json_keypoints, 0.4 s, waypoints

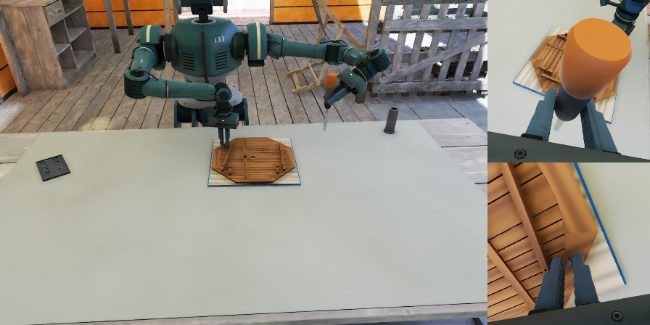R 325 67 41, 0 0 -100, -27 -96 0, 12. L 406 442 247, 13 -79 -60, -99 -17 1, 29. Base. Camera 1610 95 793, -83 3 -55, 5 100 -1
{"right": {"points": [324.5, 66.9, 160.9, 328.9, 82.2, 41.0, 320.5, 51.8, 40.9]}, "left": {"points": [390.4, 537.4, 318.1, 381.6, 438.2, 246.8, 430.0, 446.4, 246.3]}, "base": [0.0, 0.0, 0.000]}

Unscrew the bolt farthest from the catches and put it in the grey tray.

{"right": {"points": [324.6, 66.8, 160.7, 339.1, 73.3, 40.8, 310.4, 60.1, 40.7]}, "left": {"points": [390.1, 537.5, 318.8, 395.7, 440.7, 247.4, 415.5, 444.0, 247.2]}}
